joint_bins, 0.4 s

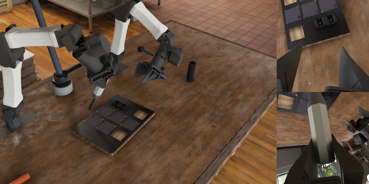R joints 31 11 70 69 65 -8, 352 -46 239, 17 59 -79, -74 60 29, 34. L joints -12 11 112 70 45 49, 324 208 121, -2 -72 -69, -92 28 -27, 75. Camera 1034 -653 883, -51 62 -60, 75 66 4

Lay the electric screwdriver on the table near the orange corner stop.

112 93 151 161 144 99 81 126 122 111 139 156 88 255
